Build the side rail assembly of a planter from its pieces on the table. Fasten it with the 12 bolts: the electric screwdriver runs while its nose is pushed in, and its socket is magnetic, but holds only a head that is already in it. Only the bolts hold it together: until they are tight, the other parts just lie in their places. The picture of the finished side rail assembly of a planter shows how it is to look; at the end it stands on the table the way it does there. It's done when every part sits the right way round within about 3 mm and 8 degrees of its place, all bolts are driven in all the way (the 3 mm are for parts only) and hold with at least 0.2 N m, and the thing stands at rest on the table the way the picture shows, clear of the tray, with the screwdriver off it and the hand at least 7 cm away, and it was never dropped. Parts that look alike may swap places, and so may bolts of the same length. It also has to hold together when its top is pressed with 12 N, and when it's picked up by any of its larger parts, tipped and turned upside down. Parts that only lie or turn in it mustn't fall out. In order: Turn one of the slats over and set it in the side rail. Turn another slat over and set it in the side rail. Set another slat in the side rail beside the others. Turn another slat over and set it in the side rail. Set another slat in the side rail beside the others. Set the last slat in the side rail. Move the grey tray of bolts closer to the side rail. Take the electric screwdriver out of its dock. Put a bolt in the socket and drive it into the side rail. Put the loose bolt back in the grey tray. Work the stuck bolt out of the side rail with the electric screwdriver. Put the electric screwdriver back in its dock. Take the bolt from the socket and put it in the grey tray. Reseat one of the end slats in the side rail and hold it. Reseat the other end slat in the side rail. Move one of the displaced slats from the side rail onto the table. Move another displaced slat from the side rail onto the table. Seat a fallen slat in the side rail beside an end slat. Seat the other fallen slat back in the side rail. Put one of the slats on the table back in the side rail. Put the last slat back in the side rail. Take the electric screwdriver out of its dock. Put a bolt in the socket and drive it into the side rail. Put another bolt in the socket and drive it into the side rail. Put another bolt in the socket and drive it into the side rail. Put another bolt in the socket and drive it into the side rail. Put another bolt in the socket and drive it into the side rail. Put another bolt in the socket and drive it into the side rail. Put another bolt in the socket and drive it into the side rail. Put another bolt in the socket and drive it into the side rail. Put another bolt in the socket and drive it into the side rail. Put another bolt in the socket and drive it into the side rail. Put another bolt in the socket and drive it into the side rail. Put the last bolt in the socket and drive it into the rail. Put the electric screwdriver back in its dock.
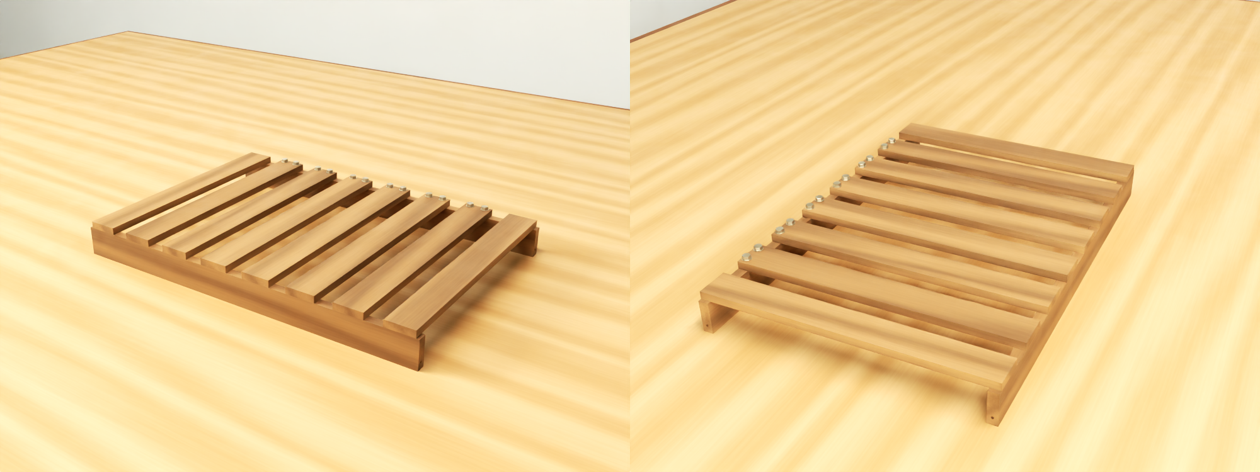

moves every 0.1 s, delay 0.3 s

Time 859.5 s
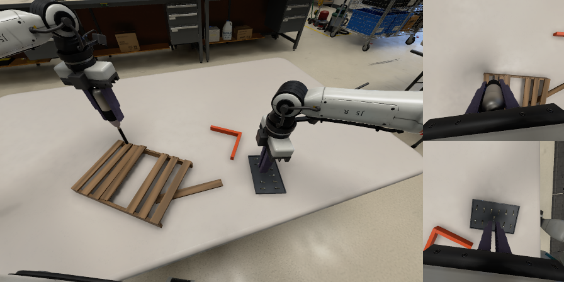C548 R540620325502600500501500400010e601536282 L422592353502600502599498488036e386528285 E506548

hold
hold
hold
hold
hold
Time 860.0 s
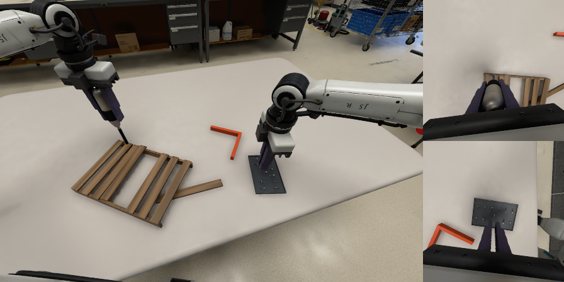C549 R541619324502600500502500400010e602536283 L423594352502600502599498489036e388530284 E506548

hold
hold
hold
hold
hold
